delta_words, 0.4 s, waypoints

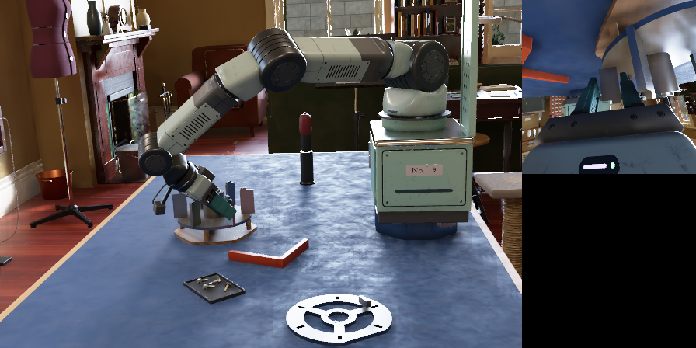R -108 449 1456, 60 71 38, -54 0 84, 39. Camera 528, -1 25 97, 100 5 0

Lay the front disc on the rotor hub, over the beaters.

R left 10 up 32 near 20 tipnear 1 ccw 6 tipleft 2
